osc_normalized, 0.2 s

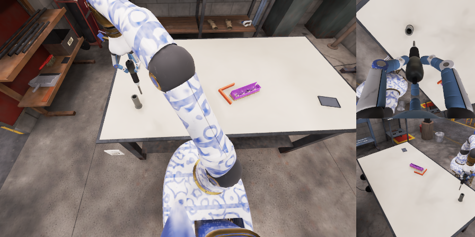R 492 333 301, 3 -5 -100, 52 -85 5, 29, tips 0 -24 146, 18 9 146, -21 10 146. Base. Camera 5 149 700, 48 -2 -88, -5 -100 0

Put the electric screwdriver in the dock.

[0.000, 0.000, 0.000, 0.000, 0.000, 0.000, 0.81, 0.000, 0.000, 0.000, 0.000, 0.000, 0.000, 0.000, 0.000, 0.000, 0.000, 0.138, 0.000]
